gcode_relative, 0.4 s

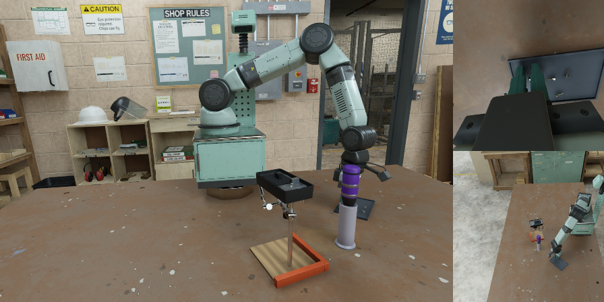R 235 351 19, -7 -8 -99, -76 65 0, 12. Camera 917 -73 391, -97 7 -24, 8 100 -4

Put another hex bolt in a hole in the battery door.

G91 G1 X0.1 Y0.0 Z-3.8
